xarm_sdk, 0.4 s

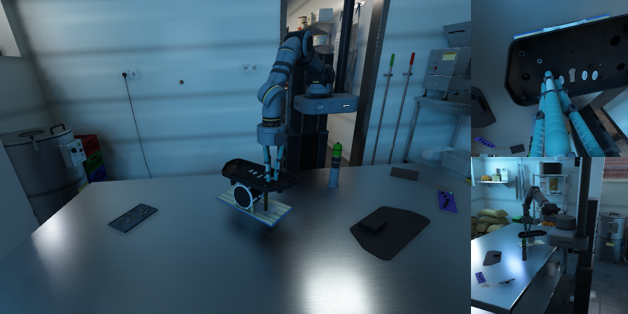R 536 -350 123, 0 0 -100, -26 -97 0, 20. Base. Camera 1286 -502 512, -93 3 -37, 5 100 -5
arm.set_servo_cartesian([536.0, -349.9, 123.2, -179.9, 0.2, -15.0])
arm.set_gripper_position(130)
base.move(0.0, 0.0, 0.0)

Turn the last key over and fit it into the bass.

arm.set_servo_cartesian([535.8, -349.8, 126.3, -179.8, 0.2, -15.0])
arm.set_gripper_position(132)
